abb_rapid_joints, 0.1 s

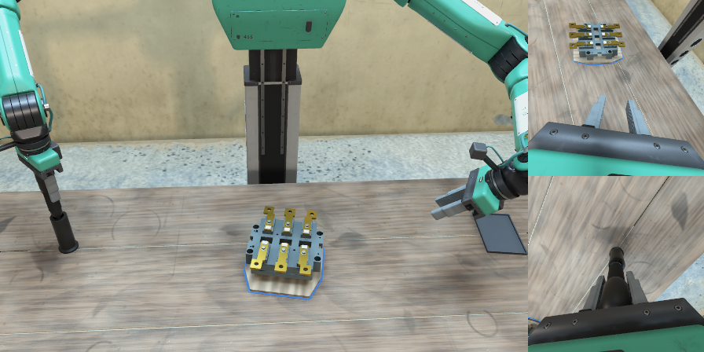R joints 61 87 -92 107 -102 61 -112, 410 -544 179, 0 -1 -100, -71 -71 0, 35. L joints 45 51 -54 79 -72 92 -101, 545 313 210, -35 -60 -72, -87 49 1, 36. Torso joints 792. Camera 1298 -93 864, -80 4 -60, 5 100 0
T_ROB_R: MoveAbsJ [60.5,87.5,-91.8,107.4,-102.1,60.6,-111.7], vmax, fine, tool0;
T_ROB_R: g_MoveTo 35.2;
T_ROB_L: MoveAbsJ [44.9,51.0,-54.0,78.7,-72.2,91.7,-100.8], vmax, fine, tool0;
T_ROB_L: g_MoveTo 35.7;
Set_torso [792.1];

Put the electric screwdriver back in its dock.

T_ROB_R: MoveAbsJ [59.5,86.8,-92.3,106.6,-102.8,59.1,-111.4], vmax, fine, tool0;
T_ROB_R: g_MoveTo 0.4;
T_ROB_L: MoveAbsJ [44.8,51.1,-54.0,78.7,-72.2,91.7,-100.9], vmax, fine, tool0;
